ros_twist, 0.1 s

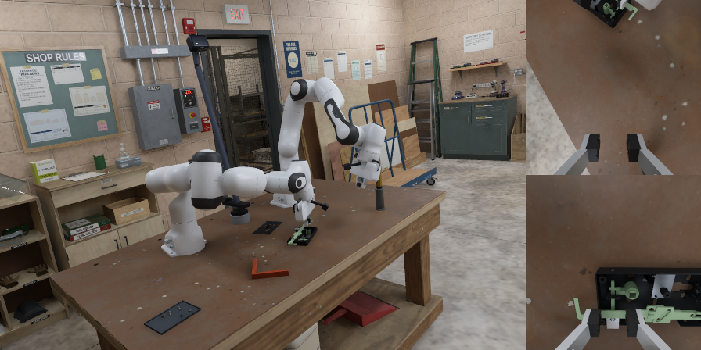R 420 51 53, 2 3 -100, 40 -92 -2, 26. L 559 288 173, -19 -33 -92, -87 49 1, 28. Camera 1510 -1163 643, -73 66 -21, 69 72 -13

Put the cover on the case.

right_twist: {linear: {x: -0.005, y: 0.000, z: 0.042}, angular: {x: 0.00, y: 0.00, z: 0.00}}
right_gripper: {position: 0.026}
left_twist: {linear: {x: -0.005, y: 0.067, z: 0.108}, angular: {x: 0.23, y: 0.09, z: 0.45}}
left_gripper: {position: 0.046}
